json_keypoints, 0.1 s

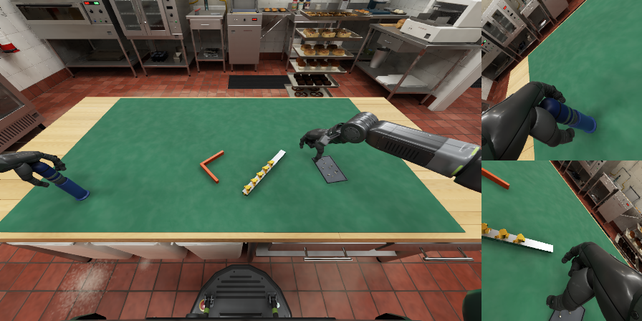R 562 -280 113, 0 -1 -100, 90 43 0, 47, tips 15 4 124, 15 89 125, 6 43 74, -10 40 66, -21 39 60. L 422 651 141, 0 0 -100, -100 0 0, 52, tips 15 -16 125, 23 -83 126, 6 -81 125, -10 -40 64, -21 -39 57. Base. Head 0 46. Camera 102 1 593, 65 0 -76, 0 -100 0
{"right": {"points": [561.1, -279.1, 232.9, 531.2, -294.2, 112.9, 591.8, -265.4, 112.9], "thumb": [15.1, 4.1, 124.2], "index": [15.1, 89.1, 125.3], "middle": [6.4, 43.3, 74.0], "ring": [-9.6, 40.4, 66.1], "little": [-21.3, 38.9, 59.6]}, "left": {"points": [422.1, 650.9, 260.6, 386.5, 650.8, 140.6, 458.1, 650.7, 140.7], "thumb": [15.1, -15.5, 124.7], "index": [23.3, -83.0, 125.8], "middle": [6.3, -81.4, 125.0], "ring": [-9.7, -40.1, 63.8], "little": [-21.2, -39.1, 57.4]}, "base": [0.0, 0.0, 0.000], "head": [0.000, 0.797]}

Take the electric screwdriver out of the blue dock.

{"right": {"points": [561.0, -279.3, 232.9, 531.2, -294.2, 112.9, 591.7, -265.5, 113.0], "thumb": [15.0, 4.2, 124.2], "index": [15.1, 89.6, 125.3], "middle": [6.4, 43.4, 74.2], "ring": [-9.7, 40.7, 65.3], "little": [-21.2, 38.9, 59.7]}, "left": {"points": [422.6, 648.9, 249.7, 394.5, 649.0, 129.7, 450.8, 648.9, 129.7], "thumb": [15.7, -20.1, 123.6], "index": [23.4, -78.5, 125.2], "middle": [6.3, -78.4, 124.5], "ring": [-9.7, -39.8, 62.7], "little": [-21.0, -39.1, 56.2]}}
